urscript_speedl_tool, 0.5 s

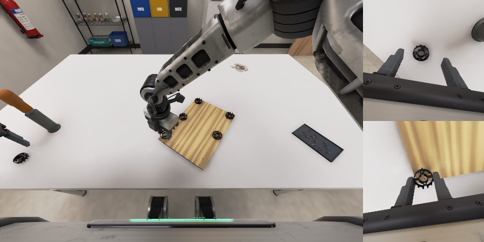R -67 405 255, 0 100 0, 81 -1 -58, 37. L -600 396 177, 0 100 0, 73 0 69, 76. Base. Head 0 52. Camera 448, 0 79 62, 100 0 0

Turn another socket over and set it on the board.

speedl(in_tool([-0.001, -0.001, 0.026, 0.00, 0.00, 0.00]), a=5) # right
rq_move(192) # right
speedl(in_tool([0.000, 0.000, 0.000, 0.00, 0.00, 0.00]), a=5) # left
rq_move(78) # left
set_base([0.000, 0.000, 0.000])
set_head([0.00, 0.00])
